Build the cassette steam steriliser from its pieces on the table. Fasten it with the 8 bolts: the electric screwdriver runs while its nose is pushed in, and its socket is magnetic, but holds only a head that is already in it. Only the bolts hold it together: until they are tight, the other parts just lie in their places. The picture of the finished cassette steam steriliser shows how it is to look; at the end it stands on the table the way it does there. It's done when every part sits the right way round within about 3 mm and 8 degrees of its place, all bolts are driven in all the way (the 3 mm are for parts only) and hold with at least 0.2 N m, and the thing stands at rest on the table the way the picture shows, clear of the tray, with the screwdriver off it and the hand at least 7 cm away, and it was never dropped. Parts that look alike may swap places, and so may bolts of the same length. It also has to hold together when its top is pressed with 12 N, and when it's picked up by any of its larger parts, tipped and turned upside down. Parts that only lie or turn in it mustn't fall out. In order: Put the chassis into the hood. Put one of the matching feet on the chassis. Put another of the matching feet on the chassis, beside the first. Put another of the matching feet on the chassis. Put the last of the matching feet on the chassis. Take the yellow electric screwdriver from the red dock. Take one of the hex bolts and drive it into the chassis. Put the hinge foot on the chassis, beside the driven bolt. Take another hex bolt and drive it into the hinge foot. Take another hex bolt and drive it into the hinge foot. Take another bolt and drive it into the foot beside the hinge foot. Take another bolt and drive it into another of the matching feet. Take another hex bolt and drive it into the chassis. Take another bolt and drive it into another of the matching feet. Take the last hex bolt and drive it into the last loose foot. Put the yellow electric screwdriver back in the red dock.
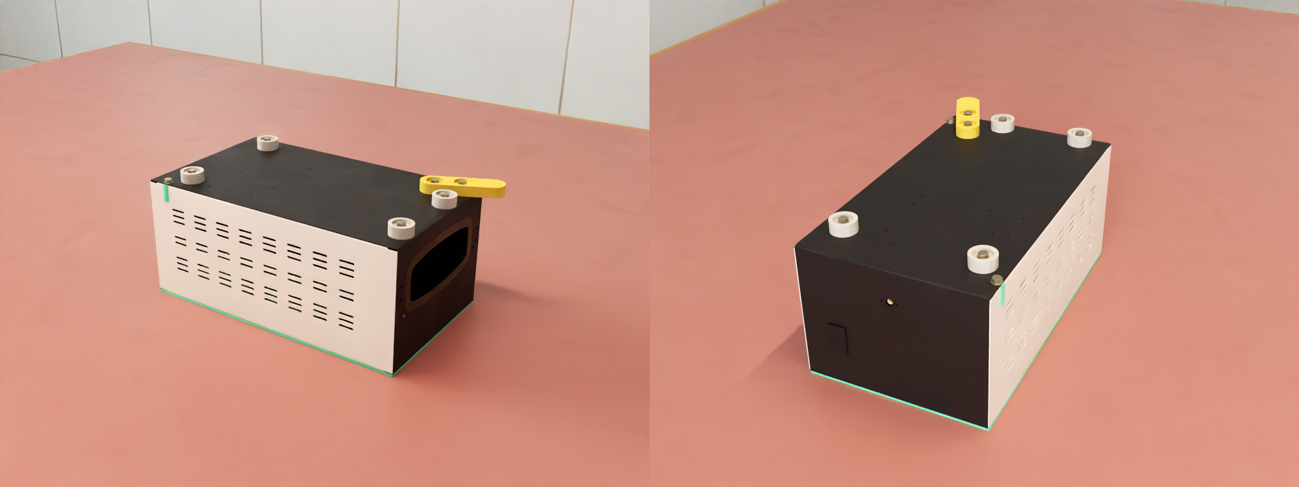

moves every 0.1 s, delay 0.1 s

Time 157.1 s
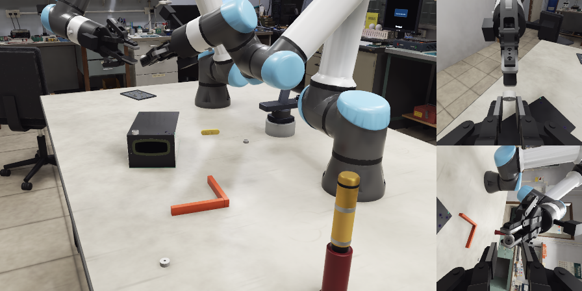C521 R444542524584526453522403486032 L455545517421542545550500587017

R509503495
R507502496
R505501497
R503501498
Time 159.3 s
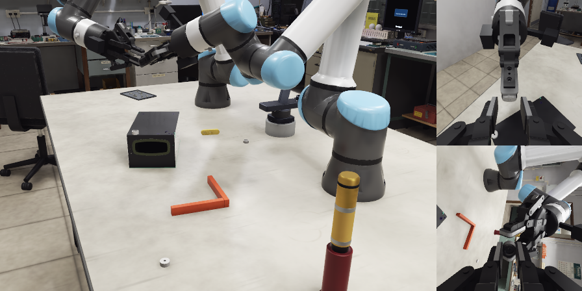C521 R449544521584526452523403487017 L455545517421542545550500586030

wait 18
R499500500 L501499500
R497499502 L503498498
R495499503501500501500 L506497496
R494501504502500503500 L510495494
R495505503504500507500 L513493489500500499500
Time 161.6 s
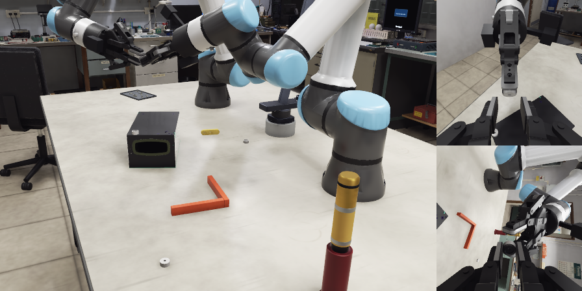C521 R448544521583527452523404487017 L456545517421542545550500586030

R498511501507500512500 L515494483498500496500
R502517498509500516500 L514497476496500493500
R507523494512500520500 L510502468493500489500
R511526492513501524500 L505508461491499484500
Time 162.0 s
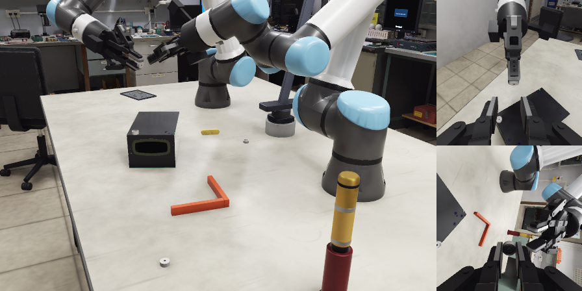C521 R446547522580540455535408480017 L461543511423545545550500586030

R512528491514501526500 L501513456489499480500
R512528492514501525500 L499516451487500478500
R513528492514501525500 L498518449486500477500
R513528491513501526500 L498518448486499476500
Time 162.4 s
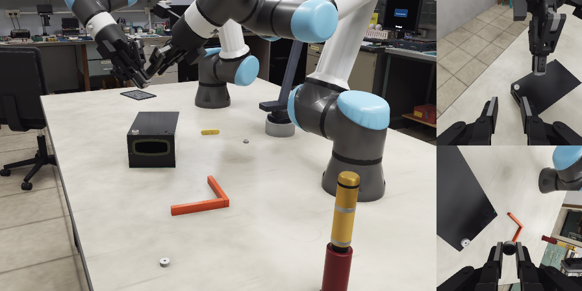C521 R451560519558575468565434463017 L463548491439571536551500586030

R512529490513501526500 L498518447485499476500
R511528491513501525500 L497518447485500476500
R511527492513500523500 L497518448486500477500
R510525492511500521500 L497516451486499478500
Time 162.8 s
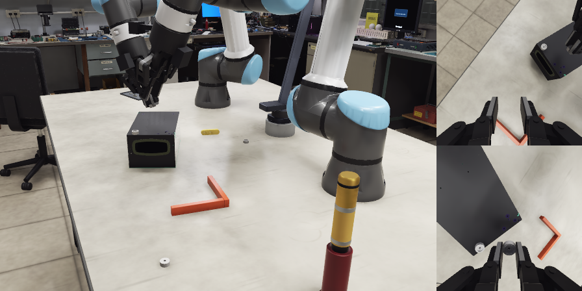C521 R455571515531593483581464454017 L462554471463590522550500586030

R509524494509500517500 L497513458488499481500
R507521496506500512500 L497511468490500485500
R504517498504500507500 L498508478493500490500
R502513499502500504500 L498505486495500493500
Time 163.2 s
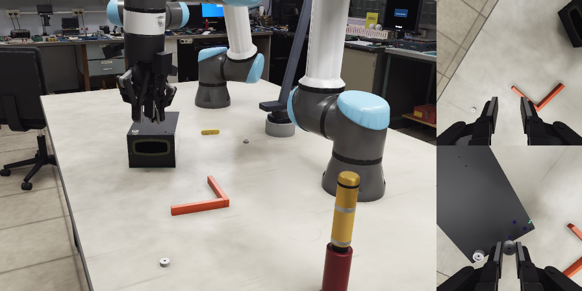C521 R459582513505600497587495451017 L462560451492599506550499587030

R501509499 L499503493
R501505500
R500502500 L499500500
hold
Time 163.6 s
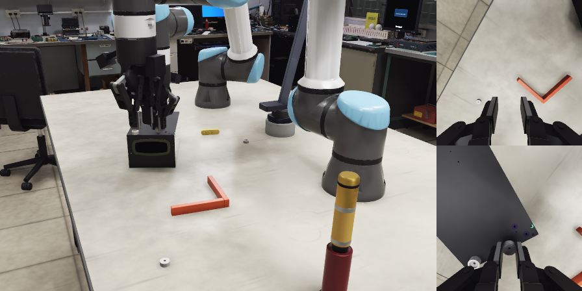C521 R460587512500600500587500451017 L461562446500600501550499586030

hold
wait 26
R500501500
R500502500
R500503500
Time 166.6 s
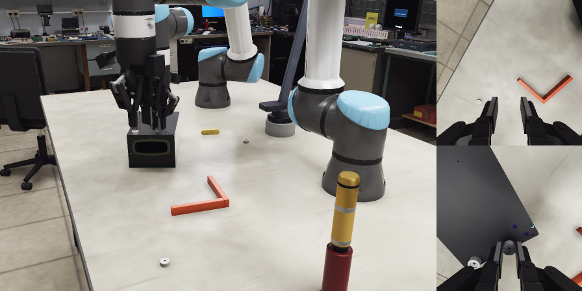C521 R460587512500600500587500451017 L461562446500600500550500587030

R500504500
hold
R500502500
R500501500
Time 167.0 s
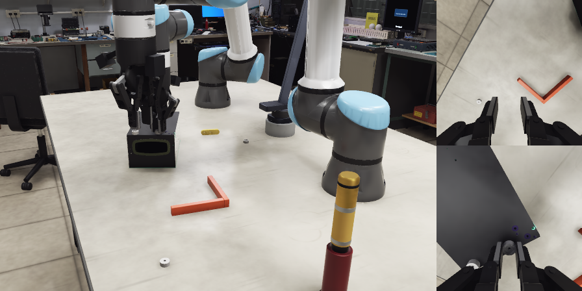C521 R460588512500600500587500451017 L461562446500600500550500587030

hold
hold
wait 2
R500500500500500500515
R500500500500500500508
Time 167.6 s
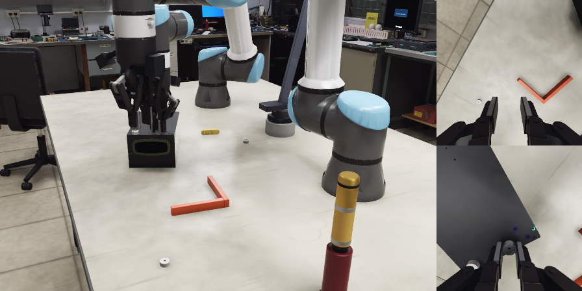C521 R460589512500600500587500451017 L461562446500600500550500587030

hold
hold
hold
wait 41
R500498500 L501503497499500499500
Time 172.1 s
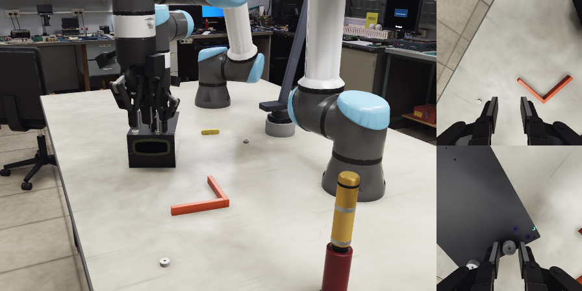C521 R460589512500600500587500451025 L461562446500600500550500587030

R500494500 L503506493498500497500
R499489503500499500500 L505512488497501495500
R497486506500497500500 L506518482495501493500
R494482513500494500500 L508525475493501489500
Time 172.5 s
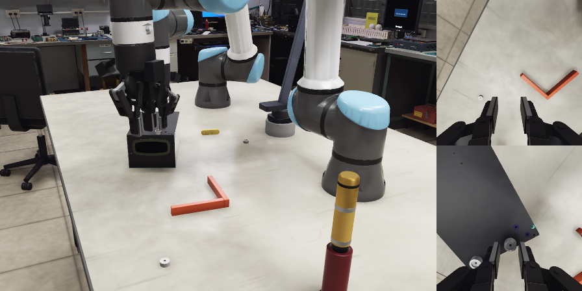C521 R459586513500600500587500451025 L462565444504600497551500586030

R490479522500490500500 L510530469491502487500
R486479531500486500500 L511533466490502486500
R483481539501483500500 L512534464490502485500
R480482544501481500500 L512534463490502484500
